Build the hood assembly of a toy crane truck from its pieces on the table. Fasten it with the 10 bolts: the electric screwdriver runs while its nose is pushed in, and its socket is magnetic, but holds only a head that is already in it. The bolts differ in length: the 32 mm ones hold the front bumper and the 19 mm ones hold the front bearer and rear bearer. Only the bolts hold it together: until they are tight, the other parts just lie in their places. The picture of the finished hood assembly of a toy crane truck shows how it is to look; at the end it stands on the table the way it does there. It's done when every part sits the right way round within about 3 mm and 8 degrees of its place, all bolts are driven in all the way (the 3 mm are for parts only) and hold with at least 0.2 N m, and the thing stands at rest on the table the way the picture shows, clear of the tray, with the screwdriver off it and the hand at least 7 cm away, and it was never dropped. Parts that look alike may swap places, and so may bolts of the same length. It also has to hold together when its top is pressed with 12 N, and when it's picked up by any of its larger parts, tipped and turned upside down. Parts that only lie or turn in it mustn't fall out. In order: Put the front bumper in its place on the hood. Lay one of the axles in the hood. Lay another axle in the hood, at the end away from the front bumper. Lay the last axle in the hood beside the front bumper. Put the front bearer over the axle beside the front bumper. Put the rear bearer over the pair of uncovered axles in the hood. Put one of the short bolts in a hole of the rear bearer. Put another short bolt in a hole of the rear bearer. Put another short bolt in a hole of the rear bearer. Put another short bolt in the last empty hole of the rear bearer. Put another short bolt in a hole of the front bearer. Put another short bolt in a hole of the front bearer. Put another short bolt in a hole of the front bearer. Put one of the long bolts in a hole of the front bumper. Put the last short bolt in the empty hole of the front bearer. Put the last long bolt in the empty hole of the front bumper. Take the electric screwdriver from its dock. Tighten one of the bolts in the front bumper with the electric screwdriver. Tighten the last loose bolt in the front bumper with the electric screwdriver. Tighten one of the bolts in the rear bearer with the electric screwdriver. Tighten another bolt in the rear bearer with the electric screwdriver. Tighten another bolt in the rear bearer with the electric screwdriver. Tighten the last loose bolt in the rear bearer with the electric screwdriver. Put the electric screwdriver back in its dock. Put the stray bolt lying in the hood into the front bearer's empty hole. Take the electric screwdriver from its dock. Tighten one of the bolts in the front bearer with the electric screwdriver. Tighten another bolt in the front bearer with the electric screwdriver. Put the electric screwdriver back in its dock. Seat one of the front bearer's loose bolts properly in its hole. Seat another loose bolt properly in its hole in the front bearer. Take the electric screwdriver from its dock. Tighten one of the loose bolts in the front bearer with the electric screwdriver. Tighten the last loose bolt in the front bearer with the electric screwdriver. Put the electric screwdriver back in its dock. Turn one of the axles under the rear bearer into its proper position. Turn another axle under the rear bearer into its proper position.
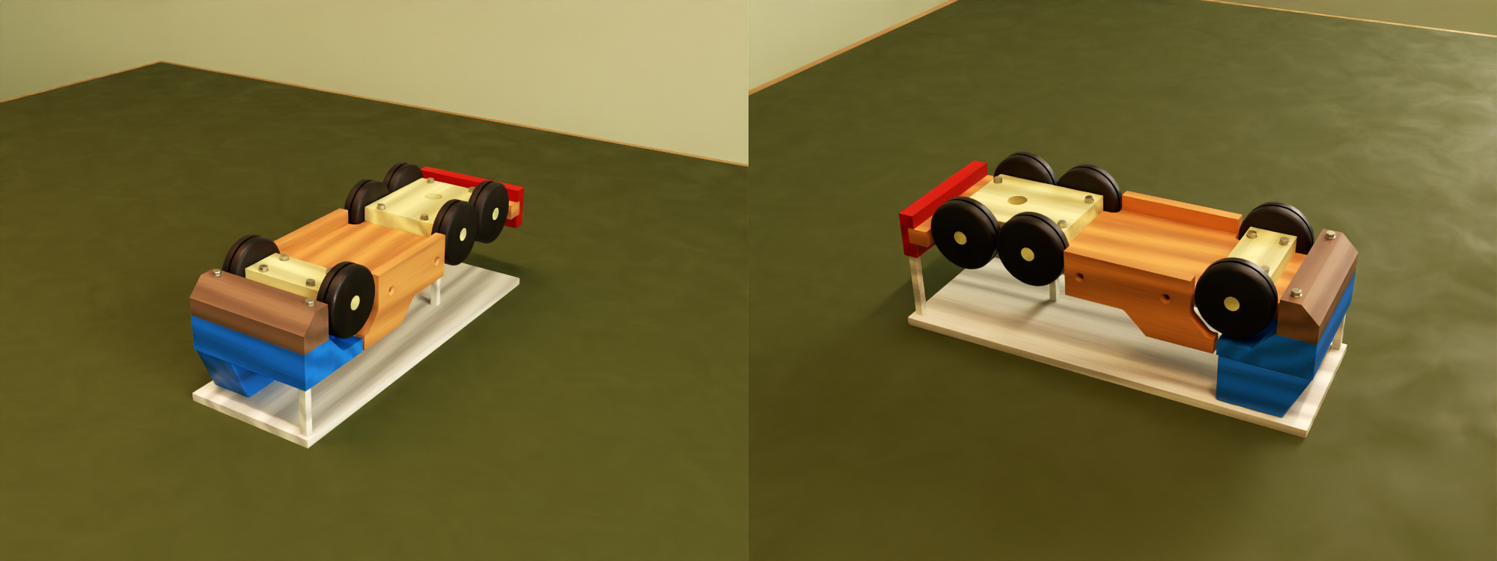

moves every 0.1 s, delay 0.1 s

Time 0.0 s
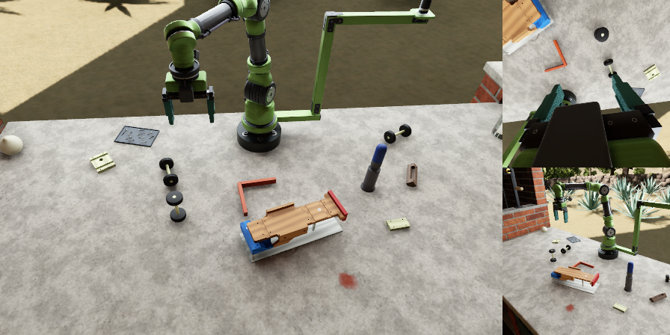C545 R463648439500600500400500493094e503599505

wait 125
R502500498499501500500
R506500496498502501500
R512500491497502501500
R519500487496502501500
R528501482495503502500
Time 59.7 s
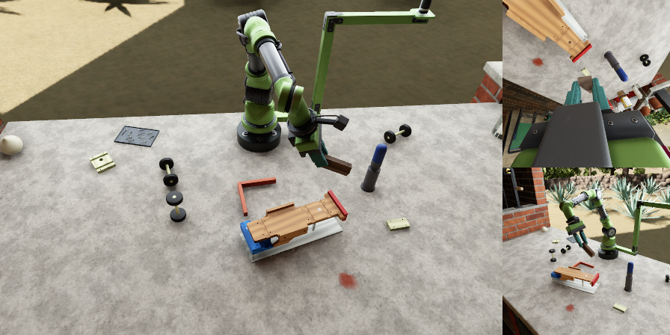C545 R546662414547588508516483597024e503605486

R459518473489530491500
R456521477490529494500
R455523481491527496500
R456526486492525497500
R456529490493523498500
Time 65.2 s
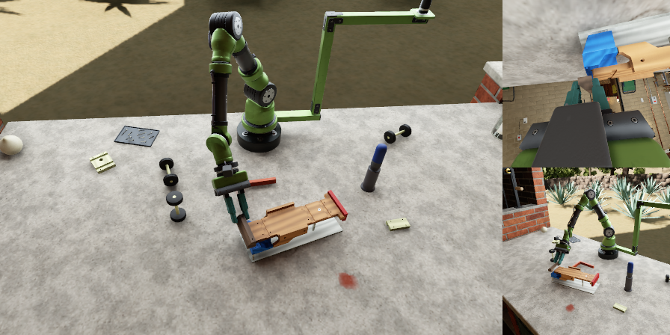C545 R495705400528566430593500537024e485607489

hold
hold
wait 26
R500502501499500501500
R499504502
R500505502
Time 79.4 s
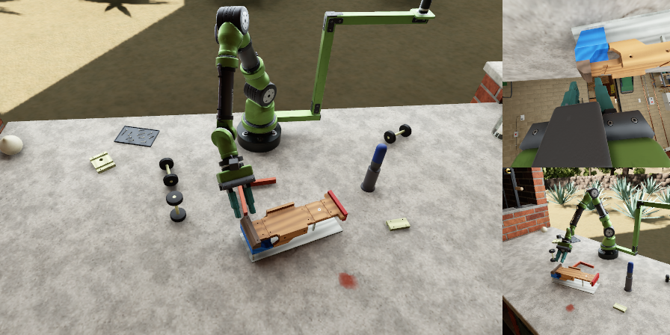C545 R498701402527567431591505540032e490604493

R485497497499480526496
R483501497500478527500
R481503497501477526500
R480505497502477525506
R479507497502476525500
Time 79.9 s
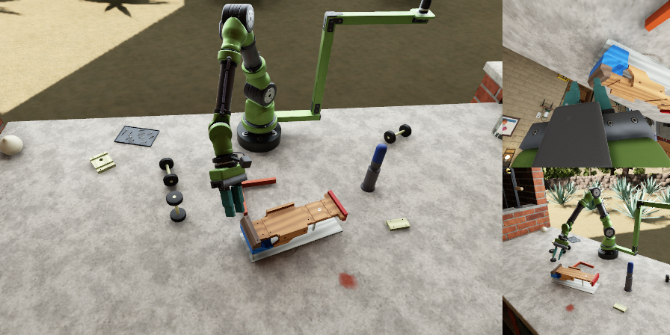C545 R489700400517578440554544572028e493604492

R478507498502475525500
R478508498503475524500
R479509498504475523500
R479510498505475522500
R478512499505474522500
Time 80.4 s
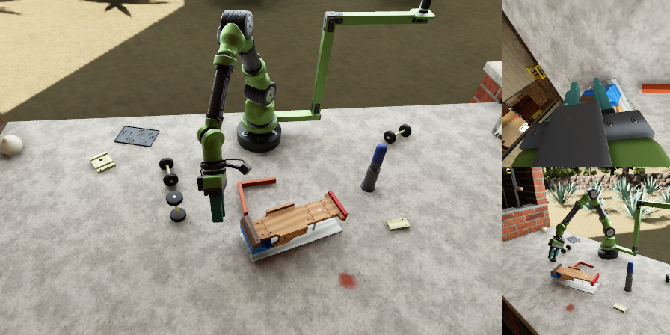C545 R479703399507585449500552586028e492606488

R479513499506473521500
R479514498507473520500
R480516498507473520500
R480520499508473519500
R482522499509473518500
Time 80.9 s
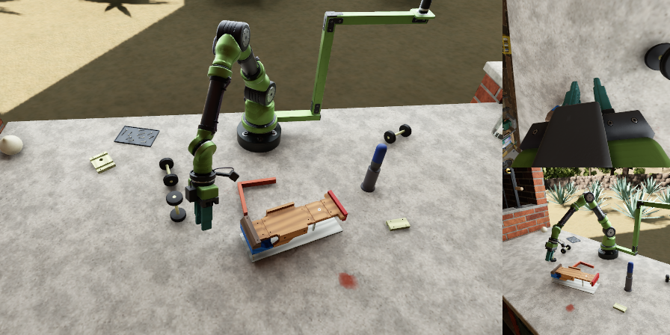C545 R468711398496591460442531575028e490610480

R485524499508476516500
R489525500507480513500
R494520500505485509500
R497513500503491505500
R499506500502496502500
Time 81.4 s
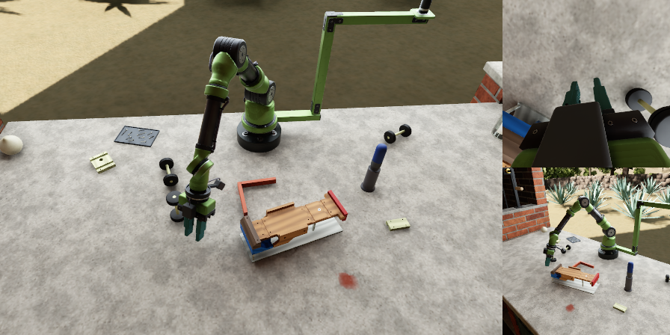C545 R461723398486594469411502547028e488617471

R500502500
hold
hold
hold
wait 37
R499497500499501501500
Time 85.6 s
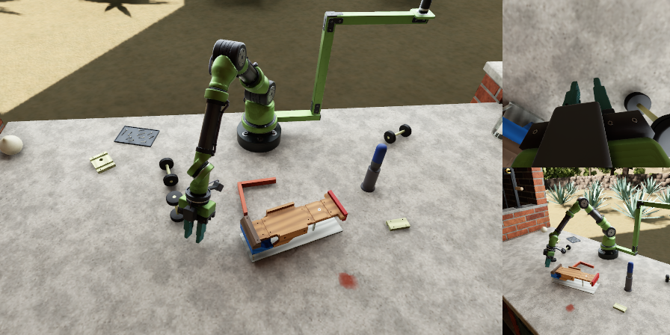C545 R460725398485594470410500543028e488618470

R499493501
R499486502499502502500
R499478503498504503500
R498471507496508506500
R496466514495511509500
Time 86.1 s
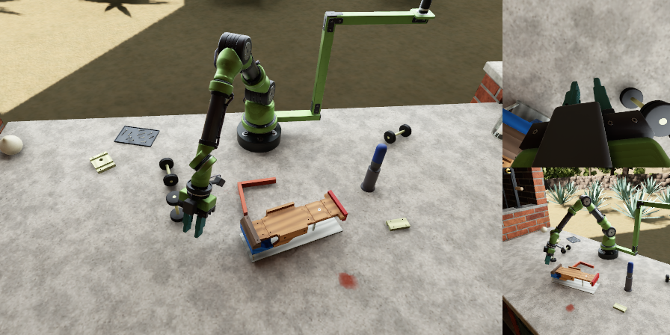C545 R460715400478592468413497550028e494612474

R496469519494512511500e532481521
R495477522492513511500
R495483523491513511500
R496488522491512510500
R496494520492511508500
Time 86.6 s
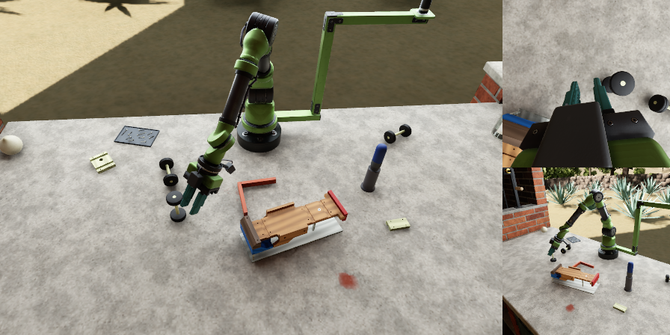C545 R457704410455581463427490567028e509606482

R497500519492510507500
R497501519492510508500
R498501518492509508500
R498504516491509508500
R497508515490508508500
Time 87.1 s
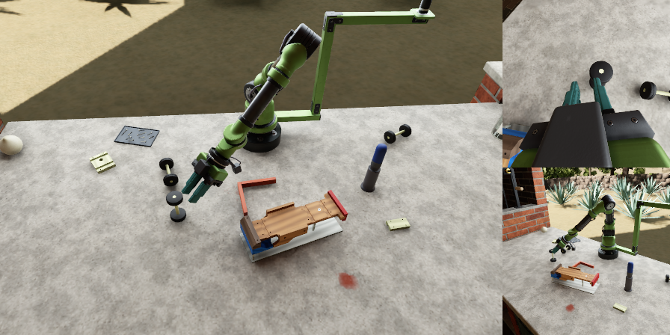C545 R456704420438568461441491580028e537613479

R497511515490507508500
R498514513491507507500
R499518509492506506500
R499519506494504505500
R499514504496502503500
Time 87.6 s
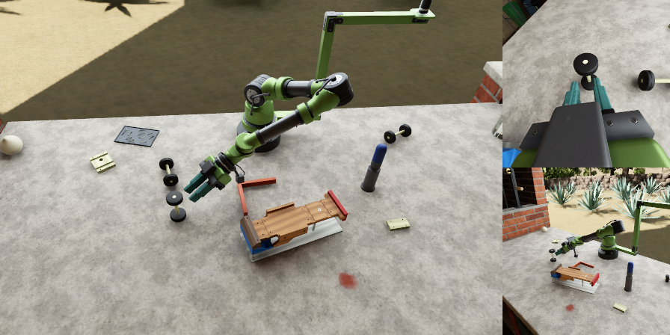C545 R455712427425551459452499588028e566650470

R499508502498501501500
hold
hold
hold
hold
hold
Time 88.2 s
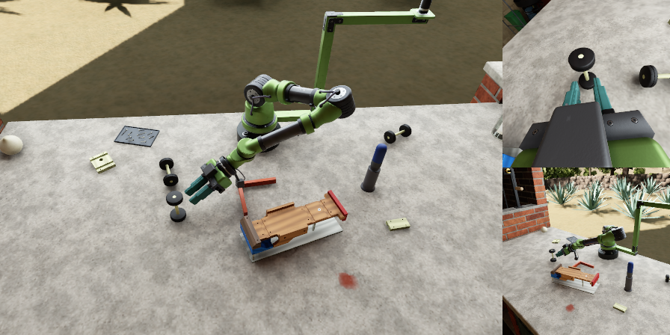C545 R455714427424550459453500588028e567654469

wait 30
R499501499
R497503498
R493507496
R488510494
R485511492
R485510491
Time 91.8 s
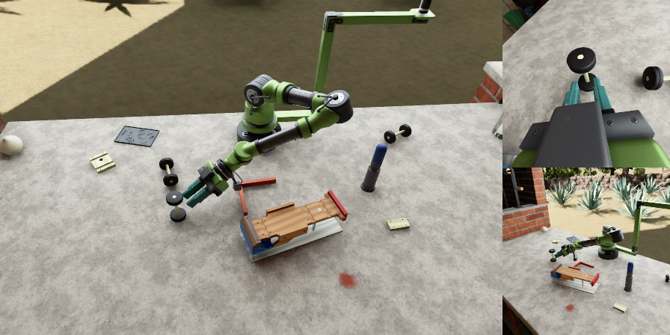C545 R452717426424550459453500588028e565657465

R488508492e491513488
R491505495
R495503498
hold
hold
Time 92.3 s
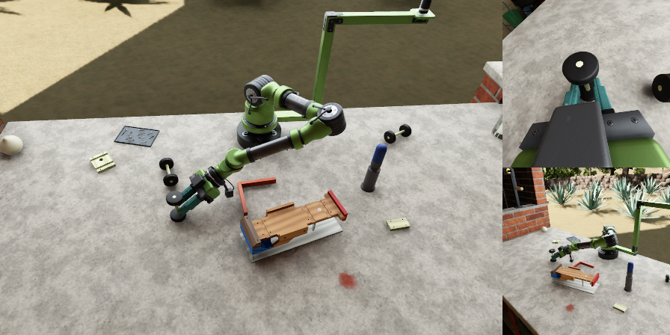C545 R446721422424550459453500588028e561662459

R500499500500500500472
hold
hold
hold
hold
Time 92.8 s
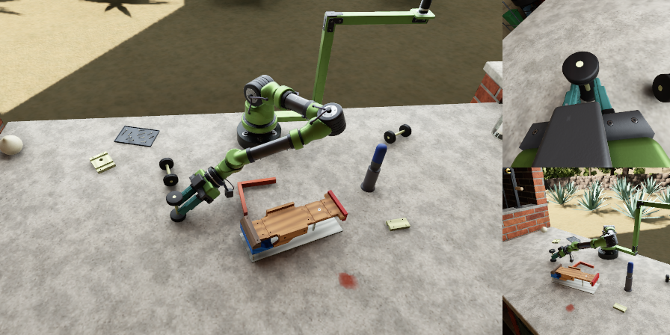C545 R446721422424550459453500588015e561662459

hold
hold
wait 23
R500498500
R500495500
R500488500499501499500
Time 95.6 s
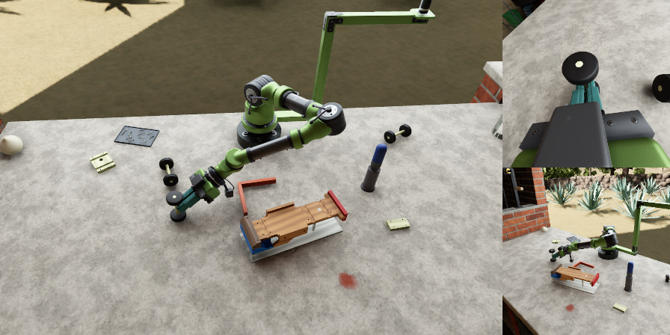C545 R446720422424550459453500588009e560661459

R501479499498501497500
R507471497495503492500e491448514
R516465495491506486500e486430528
R525466493489508482500e478421541
R530472492488508481500
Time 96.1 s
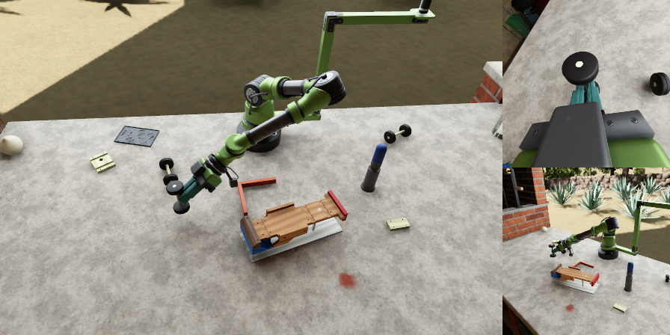C545 R452705420431559458462519590009e554631471

R533478491489508482500
R539482490489509480500e446441552
R546482489488511477500
R550484489488513476500
R552488490490513475500
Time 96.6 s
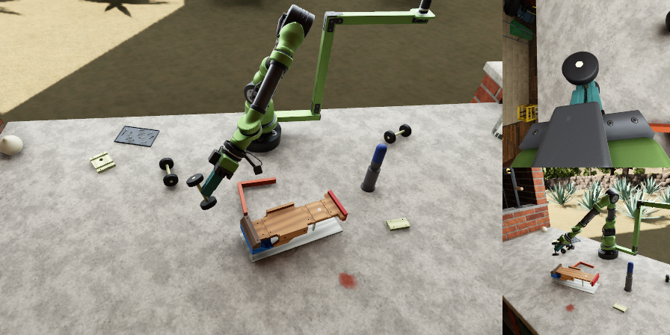C545 R474694415449573455493548587009e529603496

R553492490491513475500
R555494491492514476500
R555495492493515476500
R555497492493515475500
R555499493494515475500e496499501
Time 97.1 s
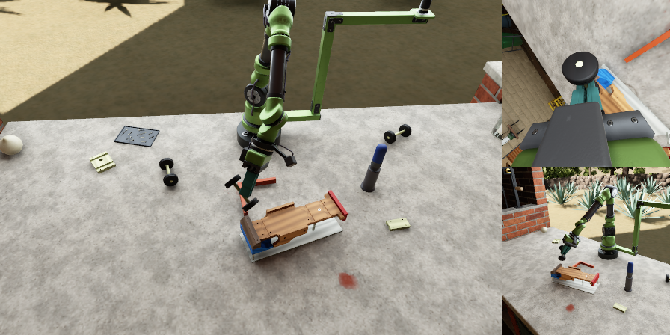C545 R504691411473585454539553575009e522600503

R555500495495516475500
R554502496497517474500
R555504497498517473500
R553507498499518472500
R550510499500518472500
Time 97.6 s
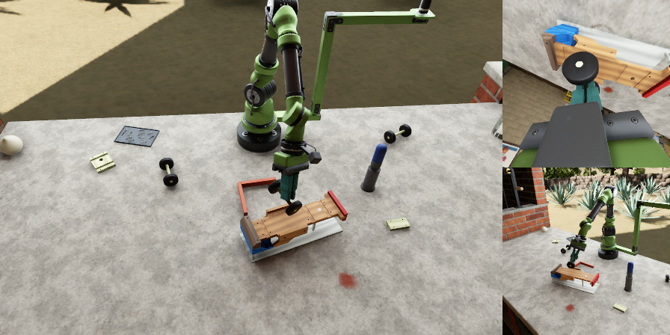C545 R533693409501589454580527553009e523601501

R538514499501516476500
R524517500502513480500
R511516500501508487500
R503512500
R500507500
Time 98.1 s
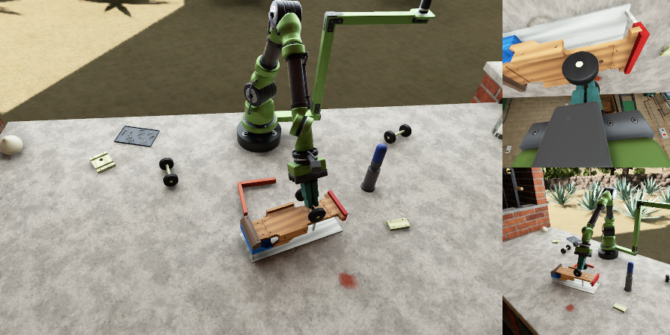C545 R545700408518587453593500536009e525602496

hold
hold
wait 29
R501501500
R501503500
R500504500
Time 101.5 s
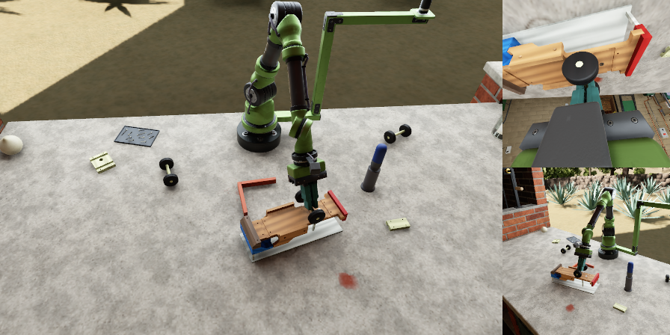C545 R545701408518587453593500536009e525603495

R500504500
R500505500
R500506500
R500505500
R500505500
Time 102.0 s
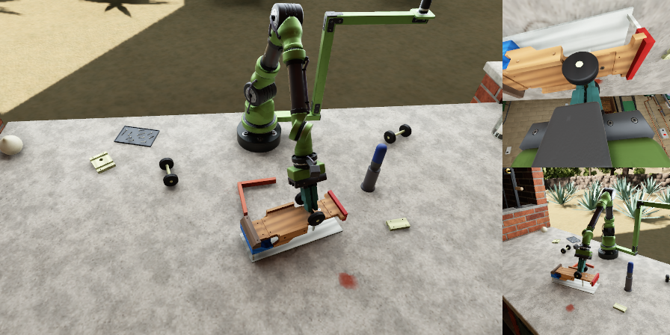C545 R545704408518587453593500536009e526603494

R500505500
R500505500
R500505500
R500506500
R500506500
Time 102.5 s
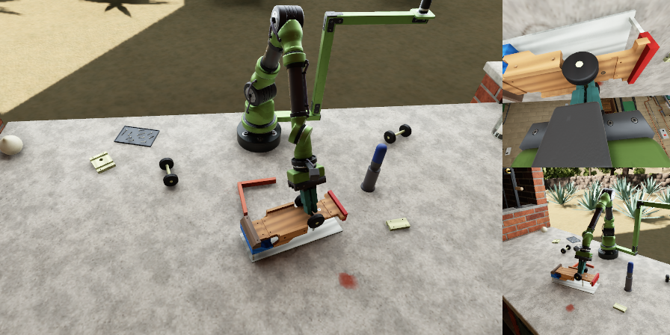C545 R545706408518587453593500536009e526604492

R500504500
hold
hold
R500500500
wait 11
R500500500500500500514
R500500500500500500508
hold
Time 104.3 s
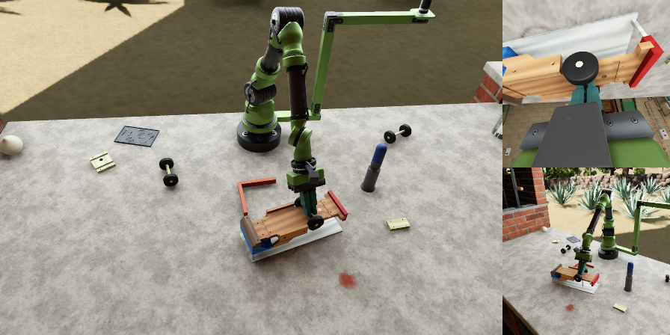C545 R545708408518587453593500536009e526604491

hold
hold
hold
hold
hold
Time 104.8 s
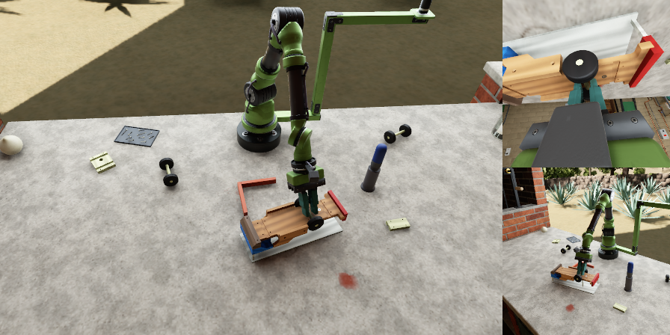C545 R545708408518587453593500536017e526604491

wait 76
R500499500
R500495500
R500488500
R500480500
R495478499501501500500
R481483499504505500500
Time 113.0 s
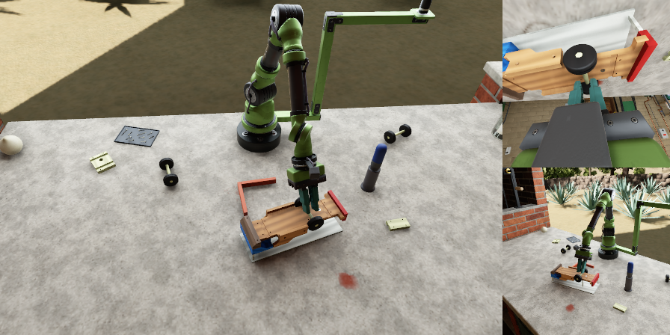C545 R545702408518587453593500536017e525603495

R467492499508509501500
R456501500511512501500
R449507503512514501504
R447510507513514500500
R448511510513514500500
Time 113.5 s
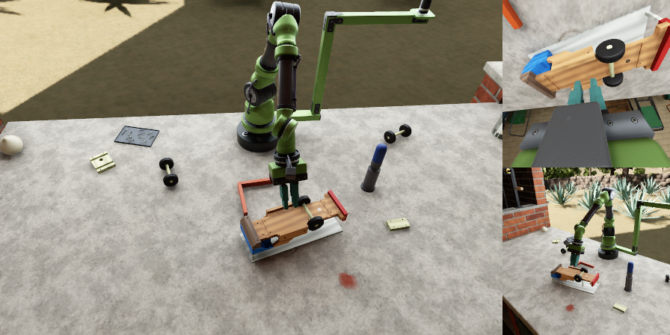C545 R524701409509594466598497517017e524603492

R449510513513515499500
R450510516513516499504
R452511520514516498497
R454512523514516497500
R455511526513516497500
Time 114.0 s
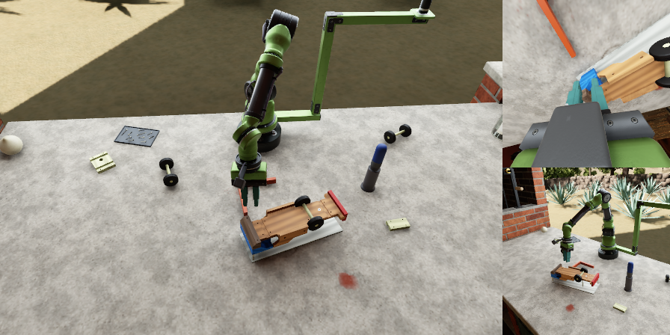C545 R500706416506599486599493490021e522606484

R457511528513517496500
R459511531513518495500
R461511533513518495500
R463510535513518494500
R465510537513519493500
